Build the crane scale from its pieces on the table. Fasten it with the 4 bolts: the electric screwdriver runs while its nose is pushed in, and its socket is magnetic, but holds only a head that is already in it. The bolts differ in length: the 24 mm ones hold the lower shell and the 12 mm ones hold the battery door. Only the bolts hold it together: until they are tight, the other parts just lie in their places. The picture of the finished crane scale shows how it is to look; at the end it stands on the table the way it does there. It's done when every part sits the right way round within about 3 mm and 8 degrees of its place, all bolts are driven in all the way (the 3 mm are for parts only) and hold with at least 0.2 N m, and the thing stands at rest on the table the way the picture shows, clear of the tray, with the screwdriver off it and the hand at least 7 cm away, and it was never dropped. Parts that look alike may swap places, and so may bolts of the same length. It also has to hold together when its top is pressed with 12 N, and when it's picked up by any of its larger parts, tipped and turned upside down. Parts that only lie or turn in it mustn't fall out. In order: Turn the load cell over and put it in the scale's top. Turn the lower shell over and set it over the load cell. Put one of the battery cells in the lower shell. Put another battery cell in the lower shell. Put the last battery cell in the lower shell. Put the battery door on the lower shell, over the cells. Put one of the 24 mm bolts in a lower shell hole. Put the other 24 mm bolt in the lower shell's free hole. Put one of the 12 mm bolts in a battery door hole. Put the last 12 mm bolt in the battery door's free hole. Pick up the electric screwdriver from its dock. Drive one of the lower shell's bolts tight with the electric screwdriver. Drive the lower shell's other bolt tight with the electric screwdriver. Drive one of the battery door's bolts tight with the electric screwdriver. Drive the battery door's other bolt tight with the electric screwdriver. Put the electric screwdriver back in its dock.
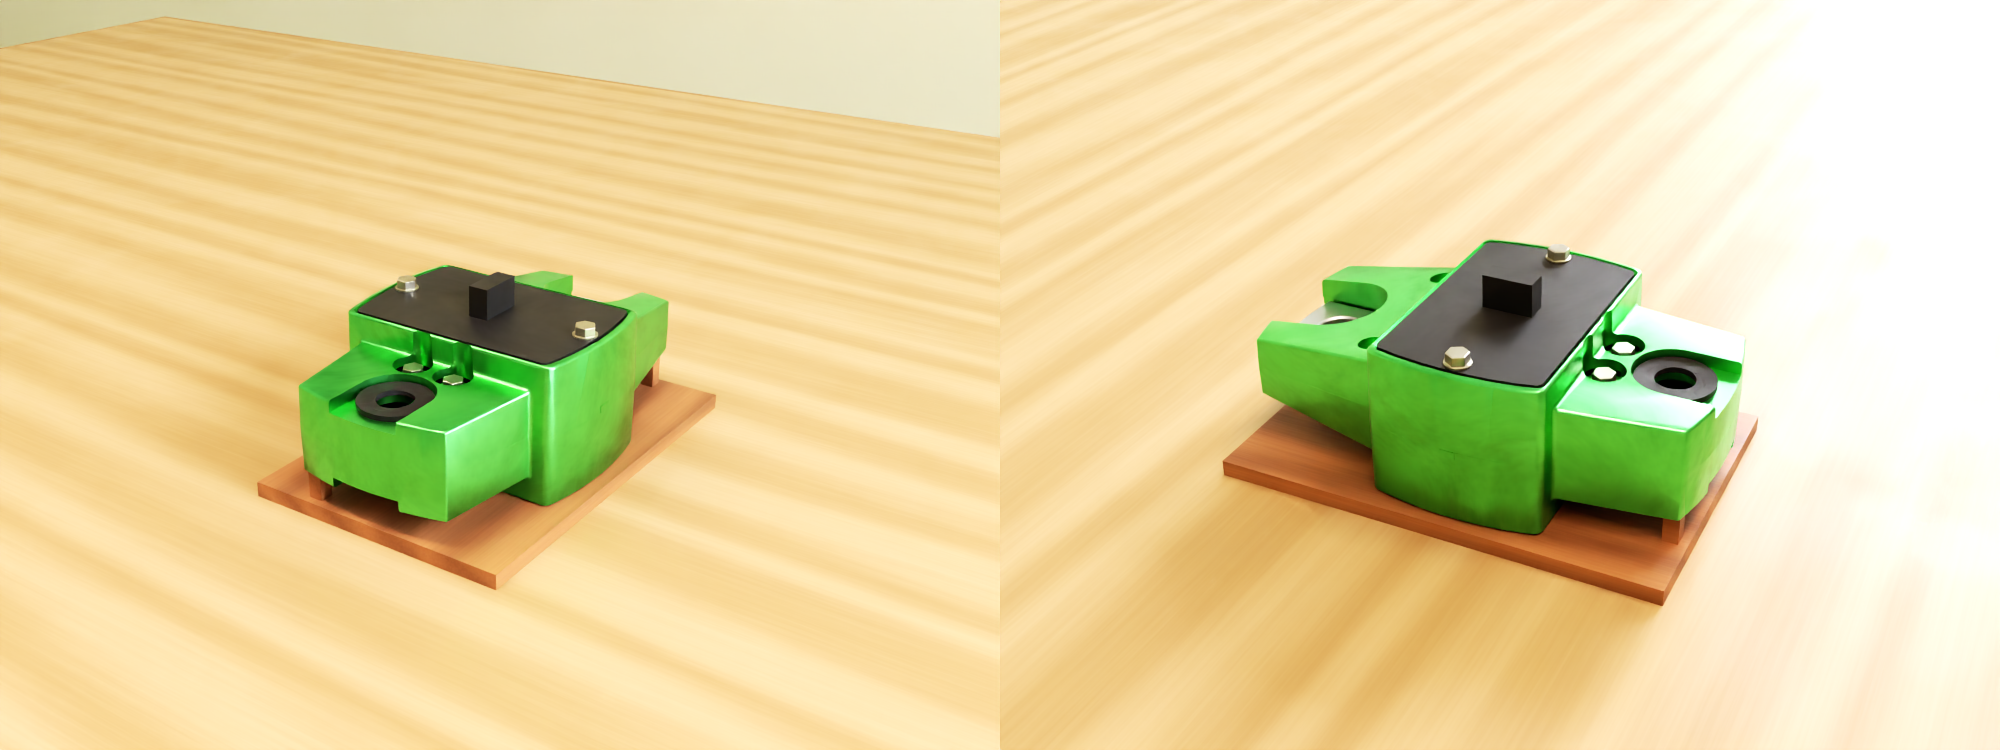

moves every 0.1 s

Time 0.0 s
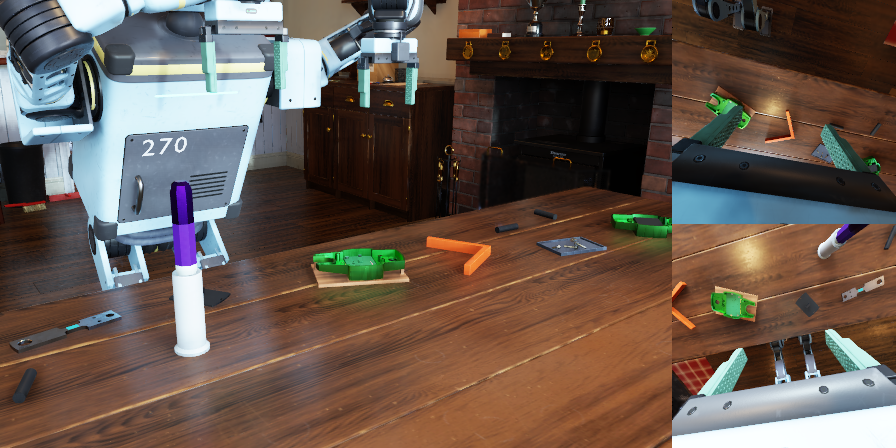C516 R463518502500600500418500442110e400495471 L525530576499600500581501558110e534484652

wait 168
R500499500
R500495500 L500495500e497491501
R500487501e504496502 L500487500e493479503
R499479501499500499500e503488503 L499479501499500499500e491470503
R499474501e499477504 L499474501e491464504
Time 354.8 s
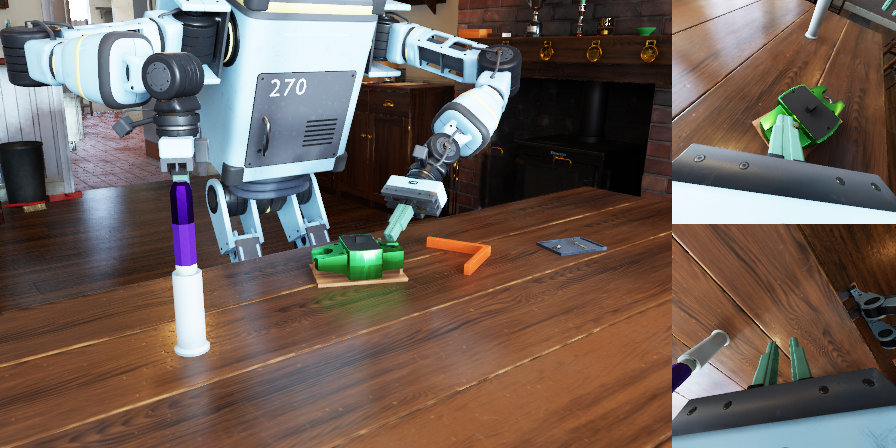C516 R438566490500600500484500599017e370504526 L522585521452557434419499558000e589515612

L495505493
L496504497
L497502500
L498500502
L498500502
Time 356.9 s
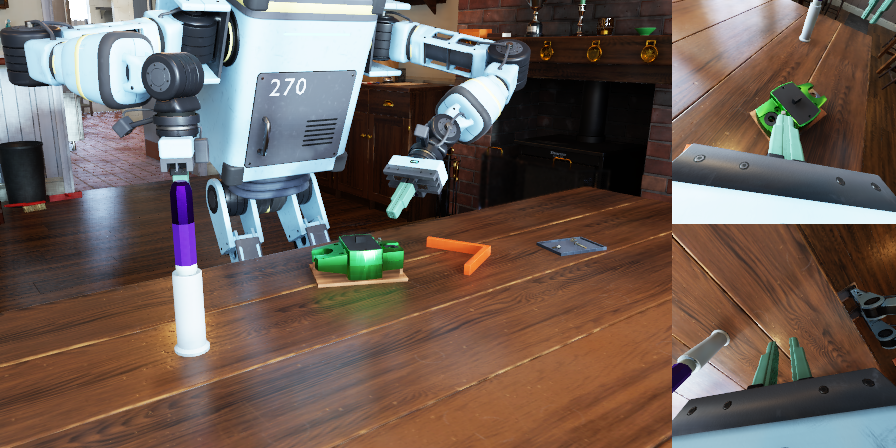C516 R438566490500600500484500599017e370504526 L524576531452557434419500558000e596512620

hold
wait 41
L500501500503498498500
L500503500507494495500
L498506500513489492500
L497509501519484490500
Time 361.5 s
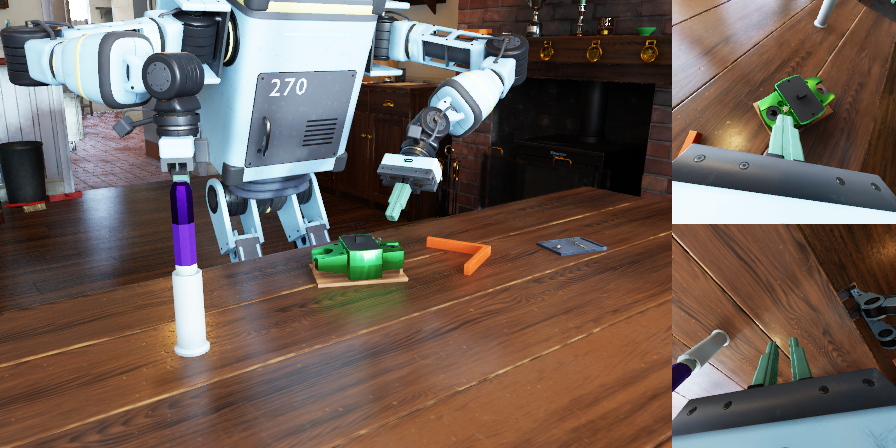C516 R438566490500600500484500599017e370504526 L523578531465570438412499548000e594509616

L497509503523482489500
L497508504524481490500
L497507504525481492500
L497508505526481493500
L495507506526482495500
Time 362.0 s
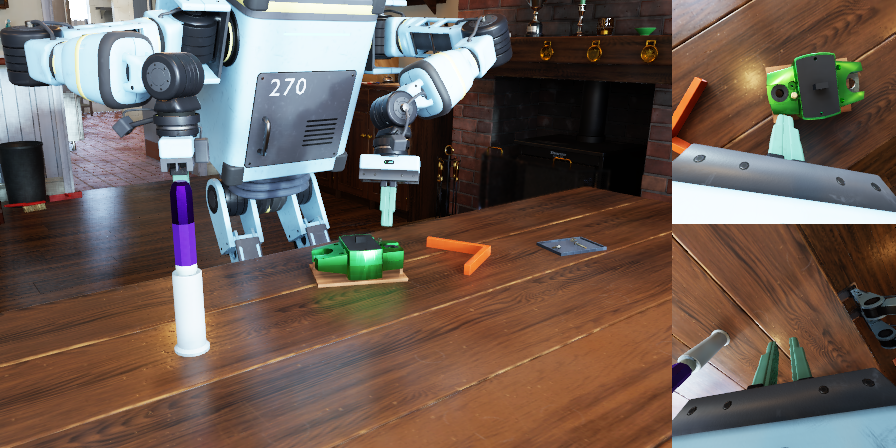C516 R438566490500600500484500599017e370504526 L522583533493594467402499517000e578499598

L493507506526482498500
L494508505522485499500
L495509503515489500500
L497511501508493500500
L500514500503498500500
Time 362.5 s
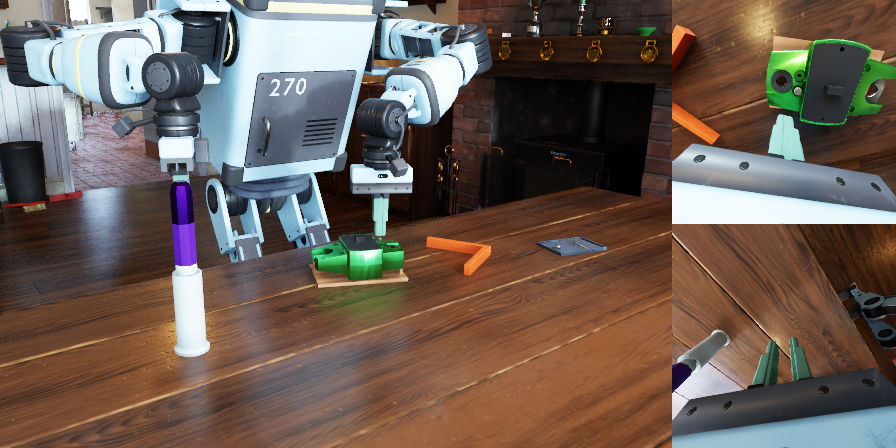C516 R438566490500600500484500599017e370504526 L519588535499600500400500492000e566503590

L501514499501500500500
L501511499
L501507498
L500503497
L500500497
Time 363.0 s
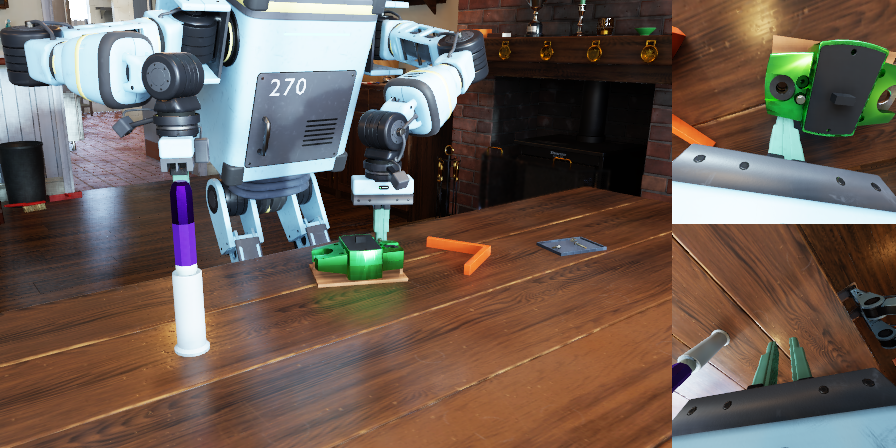C516 R438566490500600500484500599017e370504526 L519592534499600501400499493000e564507589

L500499497
L500500498
hold
L500500502
L499499505
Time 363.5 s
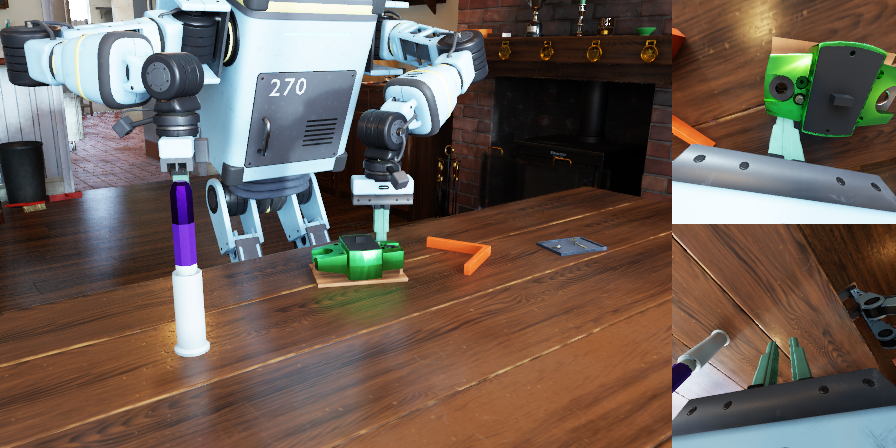C516 R438566490500600500484500599017e370504526 L519592535499600500400499493000e564507589

L500492505
L500484503
L500478502
L500475502
L500480501
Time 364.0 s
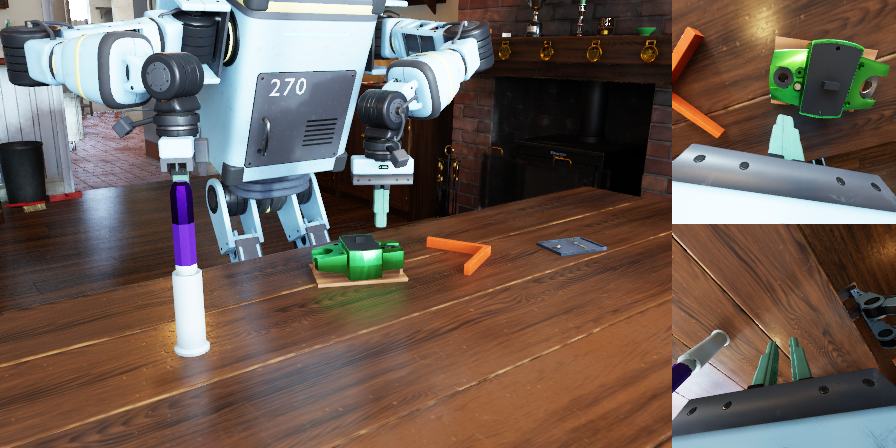C516 R438566490500600500484500599017e370504526 L519582536499600500400499493000e567502590

L500491501e501491500
hold
L500500500
hold
hold
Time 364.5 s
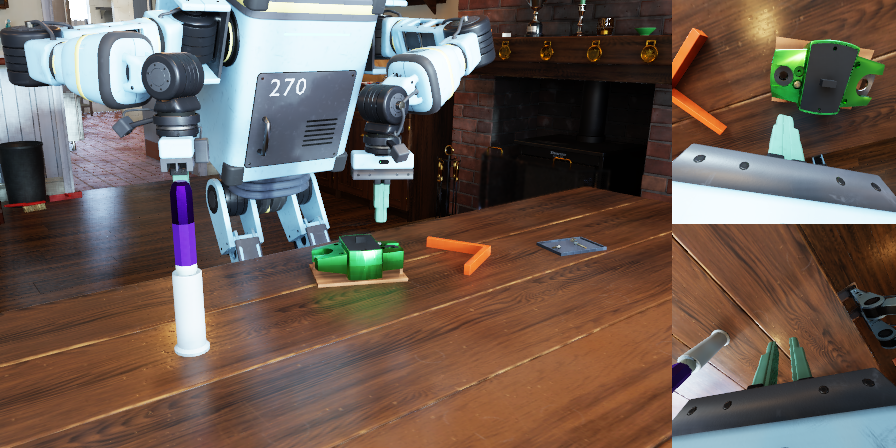C516 R438566490500600500484500599017e370504526 L519581536499600500400499493000e568499590

hold
hold
hold
hold
hold
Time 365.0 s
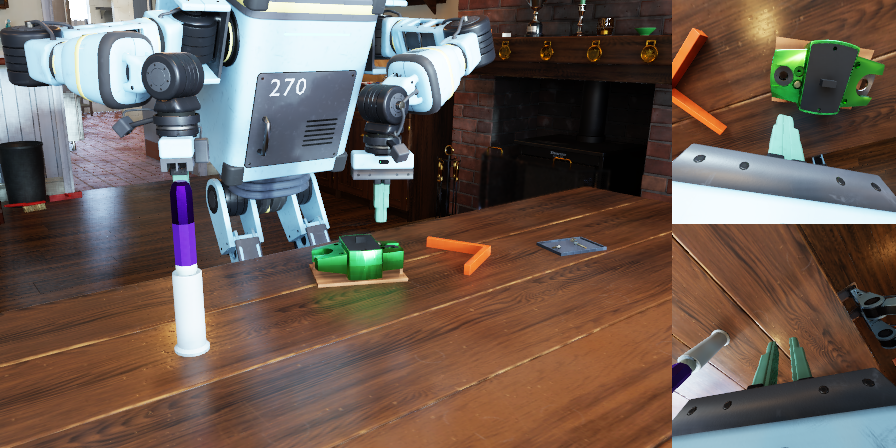C516 R438566490500600500484500599017e370504526 L519581536499600500400499493000e568499590

hold
hold
hold
hold
hold
